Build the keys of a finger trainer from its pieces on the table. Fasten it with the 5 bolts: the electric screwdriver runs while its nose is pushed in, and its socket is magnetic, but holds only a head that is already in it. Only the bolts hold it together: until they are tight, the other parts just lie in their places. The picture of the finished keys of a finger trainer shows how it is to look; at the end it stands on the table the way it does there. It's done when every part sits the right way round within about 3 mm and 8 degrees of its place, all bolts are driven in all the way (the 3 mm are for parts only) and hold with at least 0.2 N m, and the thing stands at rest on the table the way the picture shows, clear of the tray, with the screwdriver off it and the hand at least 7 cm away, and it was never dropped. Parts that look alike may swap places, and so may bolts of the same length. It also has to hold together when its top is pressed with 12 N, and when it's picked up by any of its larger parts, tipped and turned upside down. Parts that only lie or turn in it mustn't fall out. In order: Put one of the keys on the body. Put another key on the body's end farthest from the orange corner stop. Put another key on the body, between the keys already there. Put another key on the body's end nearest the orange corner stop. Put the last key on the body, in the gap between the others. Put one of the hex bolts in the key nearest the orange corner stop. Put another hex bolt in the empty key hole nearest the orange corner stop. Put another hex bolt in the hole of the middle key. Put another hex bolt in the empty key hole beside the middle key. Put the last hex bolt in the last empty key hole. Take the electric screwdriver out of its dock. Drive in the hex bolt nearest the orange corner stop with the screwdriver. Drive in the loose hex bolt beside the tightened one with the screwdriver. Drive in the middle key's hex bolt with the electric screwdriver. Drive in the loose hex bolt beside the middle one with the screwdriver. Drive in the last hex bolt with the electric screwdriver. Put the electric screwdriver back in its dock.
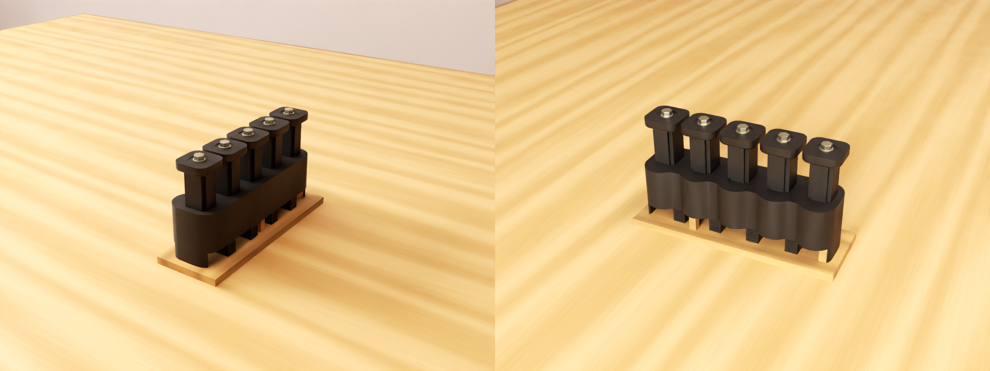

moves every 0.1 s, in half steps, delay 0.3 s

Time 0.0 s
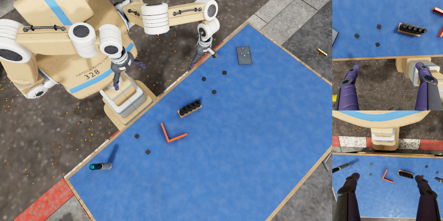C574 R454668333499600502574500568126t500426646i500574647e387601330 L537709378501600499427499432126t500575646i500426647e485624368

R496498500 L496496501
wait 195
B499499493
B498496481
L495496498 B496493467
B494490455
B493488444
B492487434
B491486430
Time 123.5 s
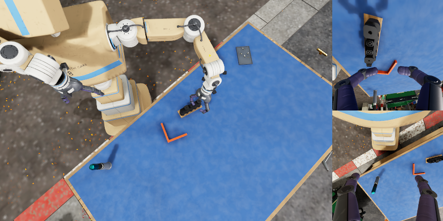C574 R406668311500600502598500521126t500426646i500574647e346601342 L534750321477589462572489432040t500529630i500472631e522667392

L472502425479476517500
L475502432479478517500
L477504442478478520500
L481504452480480519500
L485500463483482516500
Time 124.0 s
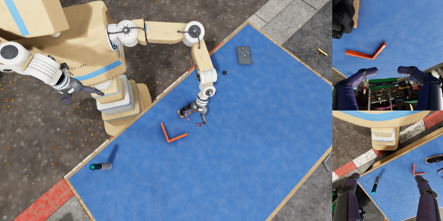C574 R406668311500600502598500521126t500426646i500574647e346601342 L527750299475577441587491451040t500529630i500472631e522670387

L490498474485486512500
L492498486488492509500
L495498493491494506500
hold
hold
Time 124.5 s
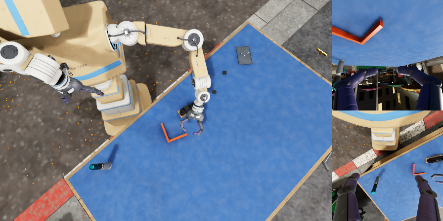C574 R406668311500600502598500521126t500426646i500574647e346601342 L523751287475563426594499467040t500529630i500472631e521676384

hold
hold
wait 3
B499506508
B496517522
B493528538
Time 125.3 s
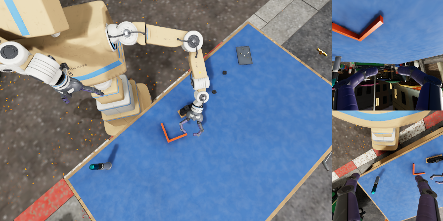C574 R406668311500600502598500521126t500426646i500574647e346601342 L522751285475558422595501470040t500529630i500472631e521677384

B491535549
B489541556
B489541556
B490538552
B492530541
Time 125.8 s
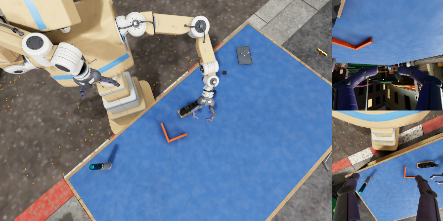C574 R427668322500600502594500533126t500426646i500574647e360601344 L545752310485558420598501482040t500529630i500472631e530677404

B495519526
hold
hold
hold
hold
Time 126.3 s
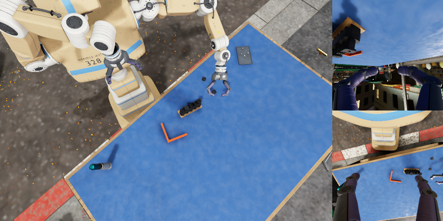C574 R448668337499600502588500547126t500426646i500574647e380601350 L567751343497558419600501497040t500529630i500472631e539677436

hold
hold
hold
hold
hold
